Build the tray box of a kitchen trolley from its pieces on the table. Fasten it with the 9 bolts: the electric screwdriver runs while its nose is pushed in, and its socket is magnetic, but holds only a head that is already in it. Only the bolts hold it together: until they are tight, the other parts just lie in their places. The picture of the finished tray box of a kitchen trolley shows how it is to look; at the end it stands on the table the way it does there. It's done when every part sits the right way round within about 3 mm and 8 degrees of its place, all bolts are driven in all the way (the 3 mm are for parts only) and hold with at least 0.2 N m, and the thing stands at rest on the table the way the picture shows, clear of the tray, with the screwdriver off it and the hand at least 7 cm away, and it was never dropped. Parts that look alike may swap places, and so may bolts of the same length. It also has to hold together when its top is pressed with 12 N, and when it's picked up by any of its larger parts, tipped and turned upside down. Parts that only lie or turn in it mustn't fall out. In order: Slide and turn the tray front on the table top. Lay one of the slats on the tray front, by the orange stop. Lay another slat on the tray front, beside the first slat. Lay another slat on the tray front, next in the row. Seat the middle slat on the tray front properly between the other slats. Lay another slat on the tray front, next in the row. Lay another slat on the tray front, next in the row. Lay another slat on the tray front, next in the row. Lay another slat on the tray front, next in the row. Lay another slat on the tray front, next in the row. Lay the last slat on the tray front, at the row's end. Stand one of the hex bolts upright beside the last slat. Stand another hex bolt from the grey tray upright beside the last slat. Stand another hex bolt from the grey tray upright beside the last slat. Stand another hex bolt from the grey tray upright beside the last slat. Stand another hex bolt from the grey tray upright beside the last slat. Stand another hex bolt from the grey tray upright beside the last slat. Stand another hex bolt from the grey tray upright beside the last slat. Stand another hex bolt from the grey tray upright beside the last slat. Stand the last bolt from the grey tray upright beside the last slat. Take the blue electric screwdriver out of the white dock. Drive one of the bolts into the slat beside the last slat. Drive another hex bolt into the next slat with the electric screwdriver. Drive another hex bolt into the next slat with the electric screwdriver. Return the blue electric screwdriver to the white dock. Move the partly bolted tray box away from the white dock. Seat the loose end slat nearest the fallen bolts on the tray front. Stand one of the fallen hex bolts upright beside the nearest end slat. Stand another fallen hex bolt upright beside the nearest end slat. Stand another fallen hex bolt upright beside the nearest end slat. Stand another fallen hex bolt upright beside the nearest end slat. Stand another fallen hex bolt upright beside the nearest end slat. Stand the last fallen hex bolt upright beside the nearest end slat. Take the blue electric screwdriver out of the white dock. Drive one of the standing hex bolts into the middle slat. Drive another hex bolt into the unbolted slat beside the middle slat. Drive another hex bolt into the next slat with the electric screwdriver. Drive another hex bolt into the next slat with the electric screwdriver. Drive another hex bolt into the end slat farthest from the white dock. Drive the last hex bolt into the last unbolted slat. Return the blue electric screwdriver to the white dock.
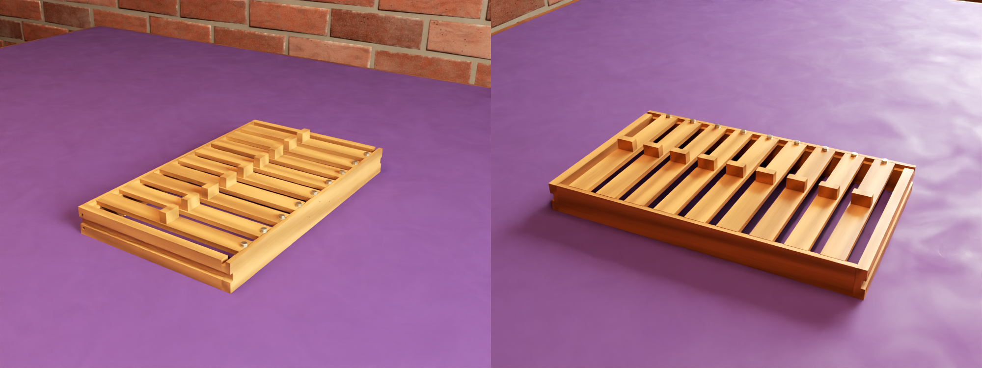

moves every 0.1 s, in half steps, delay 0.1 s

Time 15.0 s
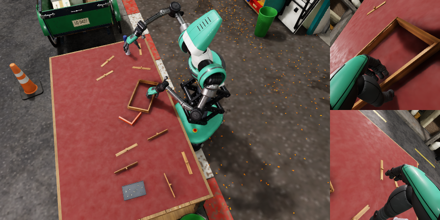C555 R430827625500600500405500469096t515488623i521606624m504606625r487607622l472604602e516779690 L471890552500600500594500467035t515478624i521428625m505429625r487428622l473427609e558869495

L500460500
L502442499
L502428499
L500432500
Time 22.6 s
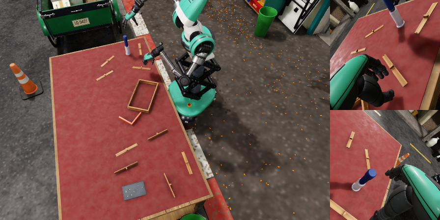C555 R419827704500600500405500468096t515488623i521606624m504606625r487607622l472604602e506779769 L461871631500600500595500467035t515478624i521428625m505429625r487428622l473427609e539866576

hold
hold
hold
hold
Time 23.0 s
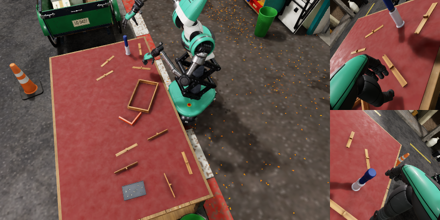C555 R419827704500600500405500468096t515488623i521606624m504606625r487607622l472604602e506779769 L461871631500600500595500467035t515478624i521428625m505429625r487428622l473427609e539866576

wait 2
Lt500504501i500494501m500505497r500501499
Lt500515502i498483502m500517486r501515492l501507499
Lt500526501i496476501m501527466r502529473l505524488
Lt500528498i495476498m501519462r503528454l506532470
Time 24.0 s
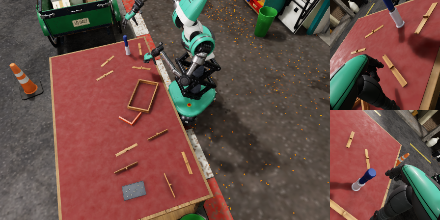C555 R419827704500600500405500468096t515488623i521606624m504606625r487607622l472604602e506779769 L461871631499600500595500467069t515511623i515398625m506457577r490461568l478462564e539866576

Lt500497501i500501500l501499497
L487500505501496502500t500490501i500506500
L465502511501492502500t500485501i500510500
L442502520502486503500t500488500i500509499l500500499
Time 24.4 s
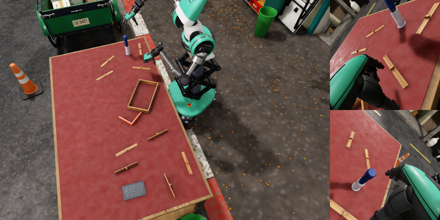C555 R419827704500600500405500468096t515488623i521606624m504606625r487607622l472604602e506779769 L459871632499600500595501469059t515505625i515404626m506456575r490460566l479461560e538866576

L424504528501480506500t500489500i500510500e448472514
L424504528502480508500t500488500i500512500e442458499
L435504519501484506500t500487500i500512500
L460502511502490503500t500489500i500511500
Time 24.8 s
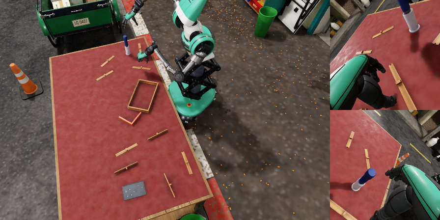C555 R419827704500600500405500468096t515488623i521606624m504606625r487607622l472604602e506779769 L443872637496600501598504482036t515489625i515418625m506456575r490460566l479461560e528860579

L485500506t500491500i500512500
Lt500492500i500505500
Lt500496500i500506500
Lt500497500
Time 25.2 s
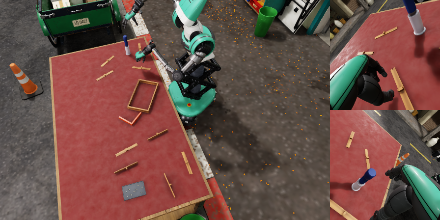C555 R419827704500600500405500468096t515488623i521606624m504606625r487607622l472604602e506779769 L440872639495600501599505485019t515477625i515429626m506456575r490460566l479461560e525859582

hold
Lt501493498i501507498m500500498r500500499l500500499
Lt501487497i501512497m500500497r500500497l500500497
Lt500499500i500499500m500500501r500500501l501500500
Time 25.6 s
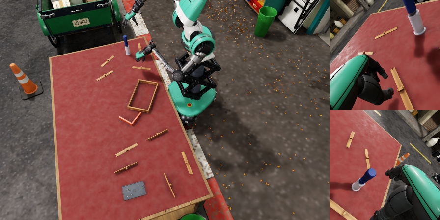C555 R419827704500600500405500468096t515488623i521606624m504606625r487607622l472604602e506779769 L440872639495600501599506485011t516472624i516436625m506456573r490460565l479461559e525859582

Li499494501m500500502r500500501l500500501
hold
hold
Lt500501500
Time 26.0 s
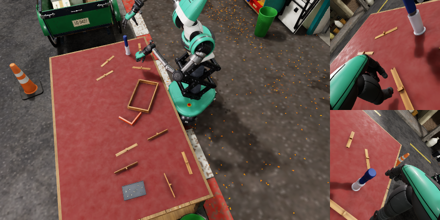C555 R419827704500600500405500468096t515488623i521606624m504606625r487607622l472604602e506779769 L440872639495600501599506485013t515473624i515433625m506456575r490460566l479461559e525859582

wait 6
L500504500
L501516502t500496499i500503499m500500499e504502495
L501532502501498502500t501491498i501508498m500500497r500500498l501499498
L502548499t501487497i501512497r500500497l501500497
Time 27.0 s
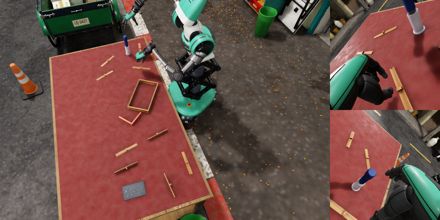C555 R419827704500600500405500468096t515488623i521606624m504606625r487607622l472604602e506779769 L440874639494600501599506485011t515471624i516434624m506456574r490460566l479461559e525859581

L502556499500498500500m500500497r500500497l501500497
L502550499t501493498i501506498m500500497r500500497l500500497
L502538499t499510503i499491503m500500502r500500502l500500502
L499526498i498490503m500501503r500499503
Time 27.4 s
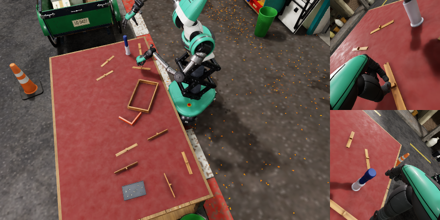C555 R419827704500600500405500468096t515488623i521606624m504606625r487607622l472604602e506779769 L440885639494600501599506486000t516460621i517445622m506456570r490460562l479461556e529862581

L500520500r499499503l500500503
L500514500i499497501m500500502r500500502l500500502
L502512499r500500501l500500501
L500508500
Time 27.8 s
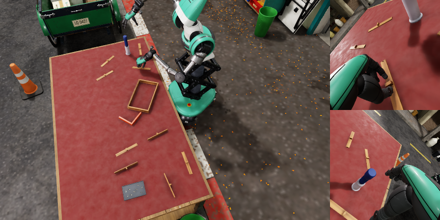C555 R419827704500600500405500468096t515488623i521606624m504606625r487607622l472604602e506779769 L440890639494600502599506486010t515471624i515434625m506457574r490460566l479461560e531863581

L500504500
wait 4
Lt500498500i500503500
Lt500495500i501505500
Li501506500
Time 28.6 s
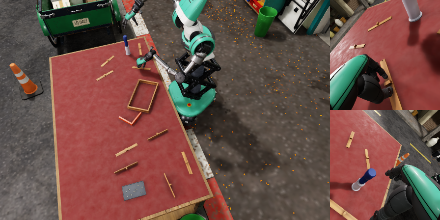C555 R419827704500600500405500468096t515488623i521606624m504606625r487607622l472604602e506779769 L440890639494600502599506486009t515471624i515435626m506457574r490460566l479461560e531863581

Lt500495500i501506500
Lt500496500i500505500
L500500500t500496500i500506500
Lt500495500i501506500
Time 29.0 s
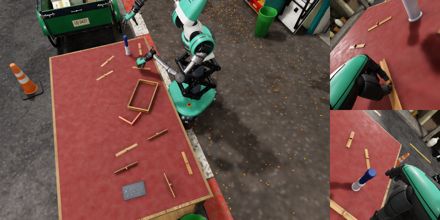C555 R419827704500600500405500468096t515488623i521606624m504606625r487607622l472604602e506779769 L440890639494600502599506486000t515465624i516443626m506457574r490460566l479461560e531863581

Lt500497500i501504500
Lt500496499i501505498m500500499l500500499
Lt500493497i501508496m500500497r500500497l500500497
Ll501500497
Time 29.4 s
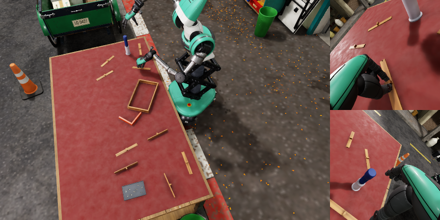C555 R419827704500600500405500468096t515488623i521606624m504606625r487607622l472604602e506779769 L440890638494600502599506486000t515464625i516444626m506457574r490460566l479461559e531863581

Lt500491497i501510497m500500497r500500497
Lt501491498m500500497r500500497l501499498
Lm500500497l500500498
L500500500m500500497r500500497l500500498
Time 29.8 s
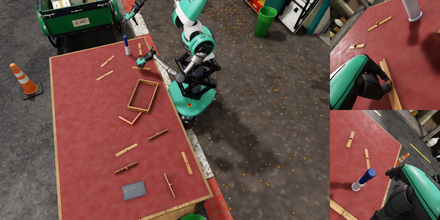C555 R419827704500600500405500468096t515488623i521606624m504606625r487607622l472604602e506779769 L440890639494600501599506486000t515463624i516445626m506457570r490460562l479460556e531863581

Lm500500497r500500497l500500498
L500500500m500500497l500499498
L500496500r499499498
L500486500m500499498l500499499
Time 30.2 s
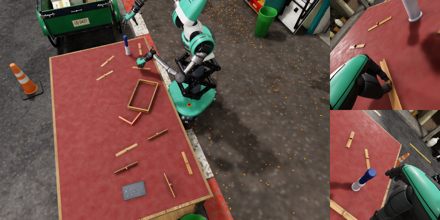C555 R419827704500600500405500468096t515488623i521606624m504606625r487607622l472604602e506779769 L440890638494600501599506486000t515463625i516445626m506457566r490460559l479460553e531863581

L500468500r500499499
L502448499498498501500r500498499
L502426499e475480496
L502420499
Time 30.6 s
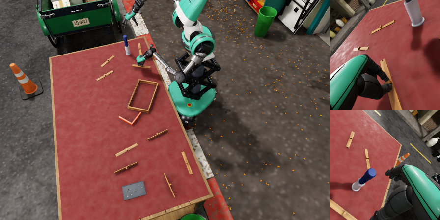C555 R419827704500600500405500468096t515488623i521606624m504606625r487607622l472604602e506779769 L440882638493600501599507487000t515463625i516445626m506456565r490458557l478459552e530862581

L500434500
L500456500
L500478500
hold
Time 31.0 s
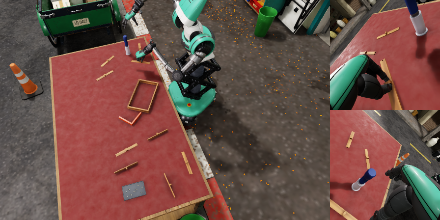C555 R419827704500600500405500468096t515488623i521606624m504606625r487607622l472604602e506779769 L440870638493600501599507487000t515463625i516445626m506456565r490457557l478459552e525858581

hold
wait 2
Lt502491497
hold
hold
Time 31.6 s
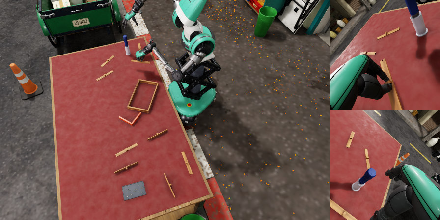C555 R419827704500600500405500468096t515488623i521606624m504606625r487607622l472604602e506779769 L440869638494600501599506487000t515463625i516445626m506455565r490457557l478459552e524858581

hold
hold
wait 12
L499500491e500492484
L501500478
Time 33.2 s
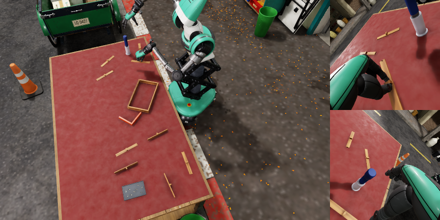C555 R419827704500600500405500468096t515488623i521606624m504606625r487607622l472604602e506779769 L440870638494600501599506487000t515463625i516445626m506455565r490457557l478459552e524858581

L503500457
L502500436500502500500
L500500417502504499500
L501500402502504499500
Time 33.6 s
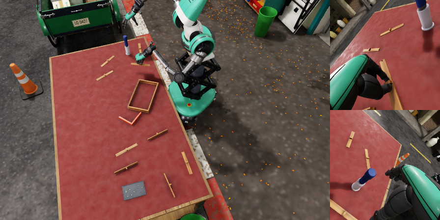C555 R419827704500600500405500468096t515488623i521606624m504606625r487607622l472604602e506779769 L441870627494600501599506486000t515463625i516445626m506455565r490457557l478459552e527857575

L502500395500504500500e537488437
L502500395
L501500398500502500500
L501500398500504500500
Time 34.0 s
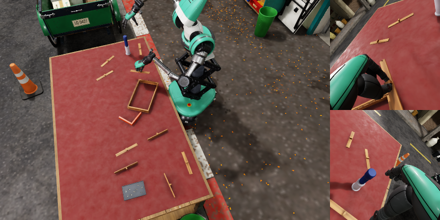C555 R419827704500600500405500468096t515488623i521606624m504606625r487607622l472604602e506779769 L441870605494600501598506484000t515463625i516445626m506456565r490457557l478459552e535855562

L500500396500504500500
L502500395500504500500
L503500394
L502500395500502500500
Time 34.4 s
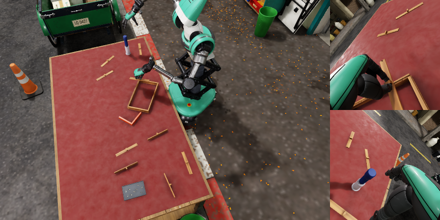C555 R419827704500600500405500468096t515488623i521606624m504606625r487607622l472604602e506779769 L441870583494600501598507481000t515463625i516445626m506456565r490457557l478459552e543852553

L502500395500504500500
L502500395
L501500393500502500500
L501500393500504500500
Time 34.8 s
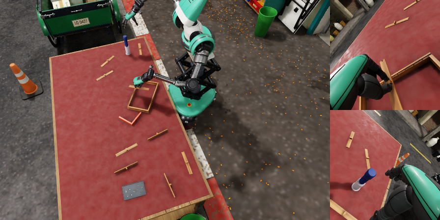C555 R419827704500600500405500468096t515488623i521606624m504606625r487607622l472604602e506779769 L442870557494600502597506478000t516463625i516445626m506456565r490457557l478459552e549846546

L502500395500504500500
L500500396
L501504405500502500500
L501508418500504500500
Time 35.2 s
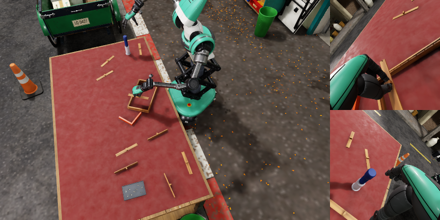C555 R419827704500600500405500468096t515488623i521606624m504606625r487607622l472604602e506779769 L442871537494600502597507476000t516463625i516445626m506455565r490457557l478459552e548843544

L501518442
L500526463
L499530482
L499528494
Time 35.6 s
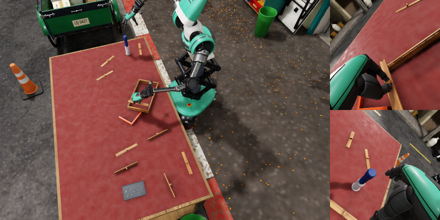C555 R419827704500600500405500468096t515488623i521606624m504606625r487607622l472604602e506779769 L442875525494600503596506475000t516463625i516445626m506456565r490457557l478459552e545841544

L500524500
L501516502
L501508502
hold
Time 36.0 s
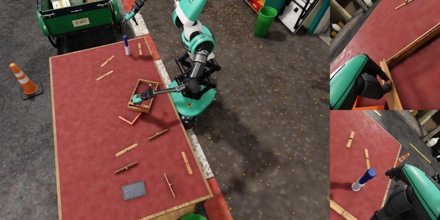C555 R419827704500600500405500468096t515488623i521606624m504606625r487607622l472604602e506779769 L442880525494600503597507475000t516463625i516445626m506456565r490457557l478459552e545842545

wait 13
L500502500
L500506500500498504500
L500508500501496506500
L502508499
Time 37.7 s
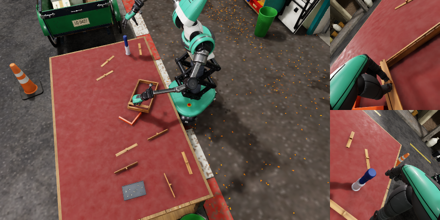C555 R419827704500600500405500468096t515488623i521606624m504606625r487607622l472604602e506779769 L442881525493600503597508475000t516463625i516445626m506456565r490457557l478459552e546843545

L502508499499500503500
L501508502499500503500
L501506502
L500506500
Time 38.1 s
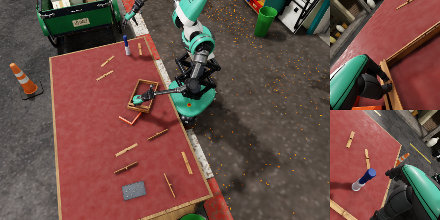C555 R419827704500600500405500468096t515488623i521606624m504606625r487607622l472604602e506779769 L442882525490599502597510476000t516463625i516445626m506456565r490457557l478459552e547844545

L502504499
hold
L504500500
L506500499
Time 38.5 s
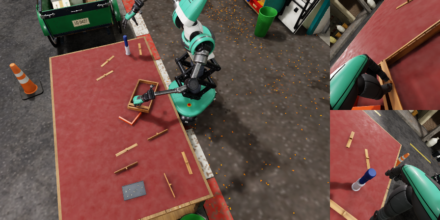C555 R419827704500600500405500468096t515488623i521606624m504606625r487607622l472604602e506779769 L442883525490599503597510476000t516463625i516445626m506456565r490457557l478459552e547845545

L505500497501500497500
L502502499t501491498
L498502501500500496500
L498504501499500494500
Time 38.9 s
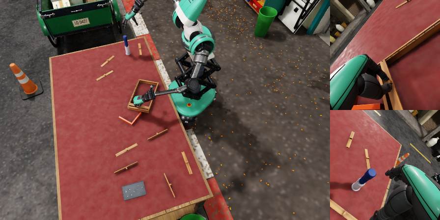C555 R419827704500600500405500468096t515488623i521606624m504606625r487607622l472604602e506779769 L443884525491600503597509477000t516463625i516445626m506456565r490457557l478459552e547845545

L500502500497500495500
L500504500
hold
L498502501
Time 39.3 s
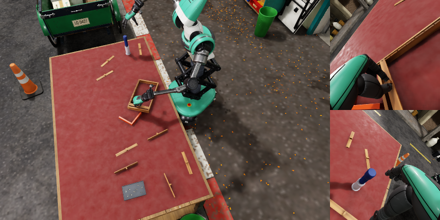C555 R419827704500600500405500468096t515488623i521606624m504606625r487607622l472604602e506779769 L442884525494600501597506476000t516463625i516445626m506456565r490457557l478459552e546844545

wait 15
Lt500492497i501508497
Lt500496499i500504499
Lt500501500i500499500
Li500499500
Lt500502500i500498500
Lt500502500i500498500
Lt500504500i499496500
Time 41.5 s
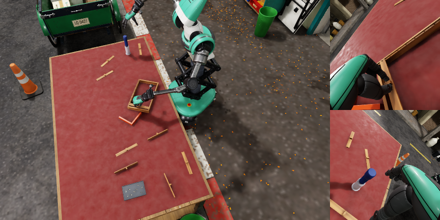C555 R419827704500600500405500468096t515488623i521606624m504606625r487607622l472604602e506779769 L442884525494600501597506476001t515465625i516443626m506456565r490457557l478459552e546844545

Lt500506500i499494500m500502503r500500503l500501503
Lt500506500m500502504r500502506l500501504
L500502500t500506500i500498500m500502505l500501502
Lm500499506r500500503l500500502
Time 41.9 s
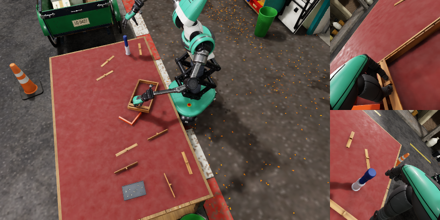C555 R419827704500600500405500468096t515488623i521606624m504606625r487607622l472604602e506779769 L442884525494600501597506476005t515468624i515438626m506457568r490459561l478460555e546844545

Lr500500502
Lm500499504r500500502l500500503
hold
Lr500500502
Lt499502500r500501501l501501501
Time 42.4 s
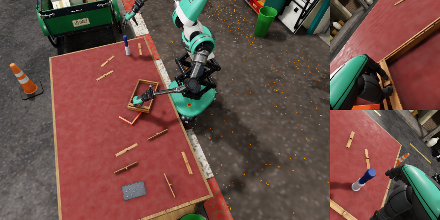C555 R419827704500600500405500468096t515488623i521606624m504606625r487607622l472604602e506779769 L442884525494600501597506476007t515470624i516438626m506457574r490459565l478460559e546844546

Lt499502501r500501501
L500496500
L502488499t499501501
L501476497
L499464498t500500499i499497500
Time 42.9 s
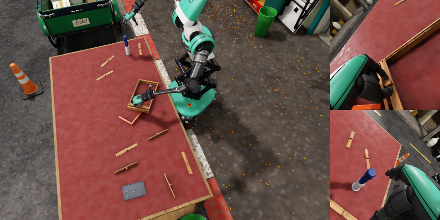C555 R419827704500600500405500468096t515488623i521606624m504606625r487607622l472604602e506779769 L442883525495600501597506476009t514471625i516438626m506457574r490460566l479461559e546844545

L500444500t501503499i500495499
L502430499
L502436499i500497500
L500456500
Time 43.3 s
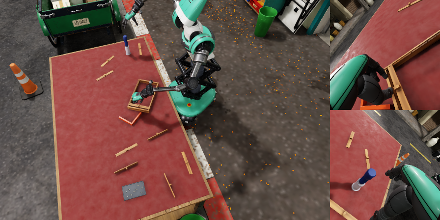C555 R419827704500600500405500468096t515488623i521606624m504606625r487607622l472604602e506779769 L442871525494600501597506476013t515474624i516434625m507457575r490460566l479461559e545840543

L500478500
hold
hold
hold
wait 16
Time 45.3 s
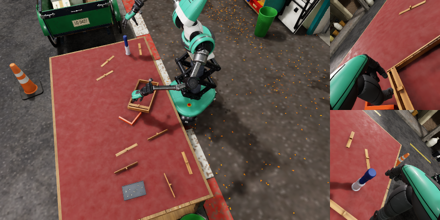C555 R419827704500600500405500468096t515488623i521606624m504606625r487607622l472604602e506779769 L442867525494600501597506476014t515474624i515433626m507457575r490460566l479461559e545839543

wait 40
L505490501500498500500
L512480505500496500500
L524462509501492497500e528488484
L537444516501488497500
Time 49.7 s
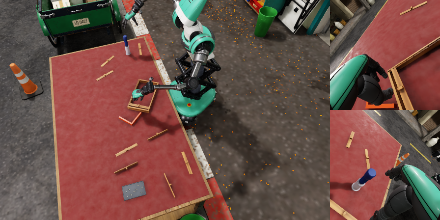C555 R419827704500600500405500468096t515488623i521606624m504606625r487607622l472604602e506779769 L444864526495600501598506479014t515474624i515433626m507457575r490460566l479461559e546838542

L548430519501484497500
L550424519500482496500
L550420519500482496500
L550420519501482495500
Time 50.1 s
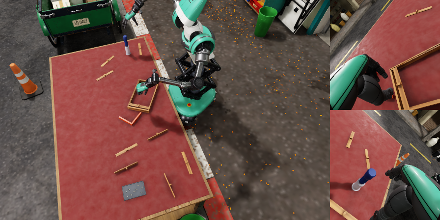C555 R419827704500600500405500468096t515488623i521606624m504606625r487607622l472604602e506779769 L454848529497600500599503491014t515474624i515433626m507457575r490460566l479461559e555834537

L550426519502482496500
L547432517501484497500
L536448514501488497500
L523464508501492497500
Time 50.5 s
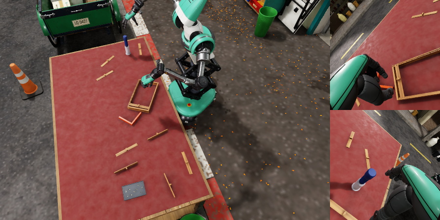C555 R419827704500600500405500468096t515488623i521606624m504606625r487607622l472604602e506779769 L464833533498600500600502503014t515474624i515433626m507457575r490460566l479461559e561829534

L511482503
hold
hold
hold
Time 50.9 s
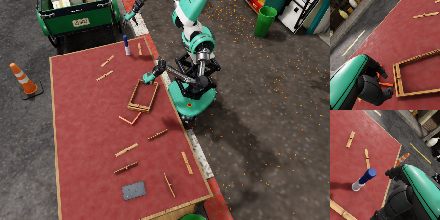C555 R419827704500600500405500468096t515488623i521606624m504606625r487607622l472604602e506779769 L467830534499600500600501506014t515474624i515433626m507457575r490460566l479461559e562827533

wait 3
B501501502
B504508512
B508519528
B512531545
